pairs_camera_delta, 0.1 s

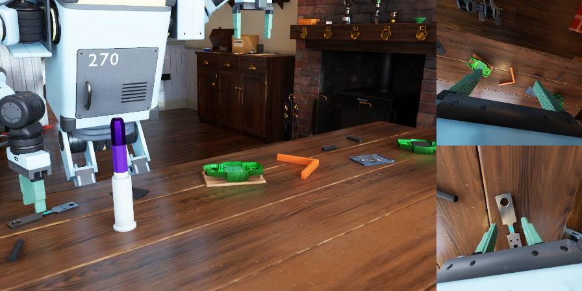R -406 126 896, 0 96 28, -73 -19 66, 51. L 107 -343 1257, 0 96 28, 82 -16 56, 110. Base. Camera 405, 0 -96 -28

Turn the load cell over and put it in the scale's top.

R: position x=-7 y=+20 z=-2 rotation rx=-0.1 ry=+0.1 rz=+0.0 grip=-1 | L: position x=+0 y=+0 z=+0
